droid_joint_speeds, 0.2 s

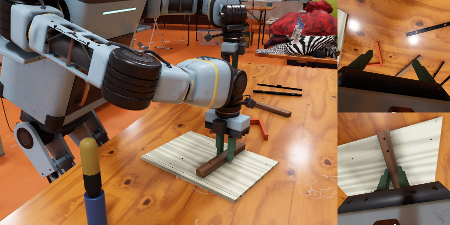R joints 98 16 -96 86 -105 78 1, 490 -37 28, 0 0 -100, 95 -31 0, 22. L joints 109 67 -90 124 -95 87 -124, 408 309 158, 0 1 -100, 0 100 1, 110. Torso joints 426. Base. Camera 681 -824 471, -39 84 -37, 91 41 -2

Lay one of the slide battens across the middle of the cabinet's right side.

[-0.03, 0.01, -0.02, -0.01, -0.03, -0.03, 0.00, 1.00, 0.00, 0.00, 0.00, 0.00, 0.00, 0.00, 0.00, 0.00, 0.000, 0.000, 0.000, 0.00]
